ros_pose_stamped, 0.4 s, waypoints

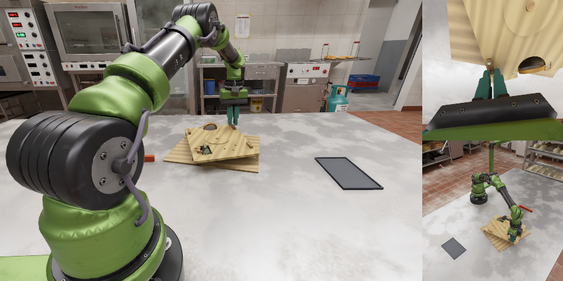R 538 -225 58, 0 0 -100, -11 99 0, 11. Camera -174 -122 314, 90 -2 -43, -3 -100 -1
pose: {position: {x: 0.5379, y: -0.2249, z: 0.0582}, orientation: {x: -0.053, y: 0.999, z: -0.002, w: 0.001}}
gripper: {position: 0.0110}

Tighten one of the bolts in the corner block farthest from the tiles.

pose: {position: {x: 0.5360, y: -0.2217, z: 0.0574}, orientation: {x: -0.366, y: 0.930, z: -0.004, w: -0.002}}
